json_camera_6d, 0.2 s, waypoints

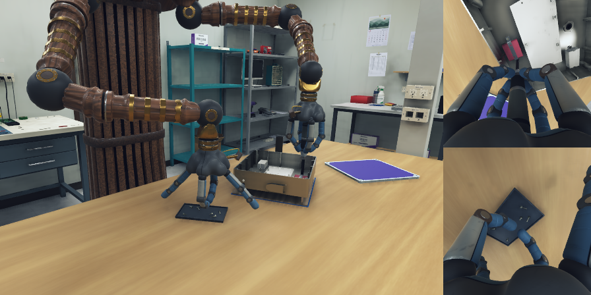R -42 177 930, -2 97 24, -25 23 -94, 10, tips 0 -15 163, 146 0 157, 0 15 163, -144 0 160. L 317 2 1152, -1 97 25, -100 0 -2, 23, tips 0 21 177, 19 0 177, 1 -22 178, -24 0 179. Base. Camera 1198, 1 -97 -25
{"right": {"position": [-0.042, 0.177, 0.930], "rotation": [0.969, 0.078, -0.235, -0.247, 0.232, -0.941], "gripper": 0.010, "thumb": [0.000, -0.015, 0.163], "index": [0.146, 0.000, 0.157], "middle": [0.000, 0.015, 0.163], "ring": [-0.144, 0.000, 0.160]}, "left": {"position": [0.317, 0.002, 1.152], "rotation": [0.016, 0.251, -0.968, -1.000, -0.004, -0.018], "gripper": 0.023, "thumb": [0.000, 0.021, 0.177], "index": [0.019, 0.000, 0.177], "middle": [0.001, -0.022, 0.178], "ring": [-0.024, 0.000, 0.179]}, "base": [0.000, 0.000, 0.000]}

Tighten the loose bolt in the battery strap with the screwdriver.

{"right": {"position": [-0.042, 0.176, 0.931], "rotation": [0.969, 0.071, -0.238, -0.248, 0.239, -0.939], "gripper": 0.011, "thumb": [0.000, -0.015, 0.163], "index": [0.145, 0.000, 0.158], "middle": [0.000, 0.014, 0.163], "ring": [-0.146, 0.000, 0.158]}, "left": {"position": [0.318, -0.017, 1.148], "rotation": [0.015, 0.256, -0.966, -1.000, -0.016, -0.020], "gripper": 0.008, "thumb": [0.000, -0.002, 0.162], "index": [-0.013, 0.000, 0.154], "middle": [0.000, 0.011, 0.154], "ring": [0.013, 0.000, 0.153]}, "base": [0.000, 0.000, 0.000]}
